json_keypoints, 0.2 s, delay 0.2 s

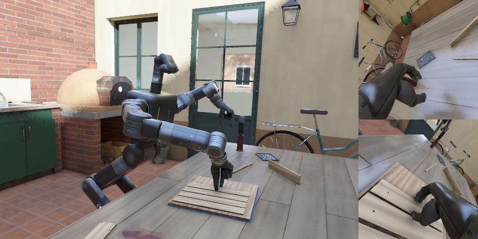R 545 -299 790, 1 3 -100, -8 100 3, 27, tips 14 25 124, 23 66 124, 7 68 126, -10 43 56, -22 42 51. L 397 253 954, -1 0 -100, -87 -50 1, 39, tips 15 -20 124, 24 -74 126, 6 -74 126, -10 -40 66, -21 -39 60. Base. Camera 868 -1288 1198, -45 88 -14, 89 46 3
{"right": {"points": [543.3, -301.8, 909.8, 546.6, -322.1, 789.3, 542.8, -275.0, 790.5], "thumb": [14.5, 24.6, 123.5], "index": [23.1, 65.8, 124.2], "middle": [6.6, 68.0, 125.5], "ring": [-9.9, 42.7, 56.2], "little": [-21.8, 42.2, 50.6]}, "left": {"points": [398.3, 252.6, 1073.5, 371.3, 238.1, 953.8, 422.9, 267.7, 953.3], "thumb": [15.2, -19.7, 124.4], "index": [23.8, -74.1, 125.7], "middle": [6.5, -74.0, 125.5], "ring": [-9.6, -40.4, 65.9], "little": [-21.5, -39.2, 59.6]}, "base": [0.0, 0.0, 0.000]}

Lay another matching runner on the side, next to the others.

{"right": {"points": [542.1, -299.8, 906.5, 544.8, -312.9, 786.1, 542.1, -280.3, 786.9], "thumb": [16.2, 36.1, 120.7], "index": [22.8, 62.8, 123.4], "middle": [6.2, 60.2, 122.9], "ring": [-10.0, 42.7, 57.0], "little": [-21.6, 42.3, 50.5]}, "left": {"points": [398.2, 252.7, 1073.6, 371.3, 238.1, 953.8, 422.8, 267.7, 953.3], "thumb": [14.9, -19.0, 124.8], "index": [23.8, -74.3, 125.7], "middle": [6.4, -73.9, 125.6], "ring": [-9.6, -39.9, 66.6], "little": [-21.6, -39.7, 59.0]}, "base": [0.0, -0.1, 0.000]}
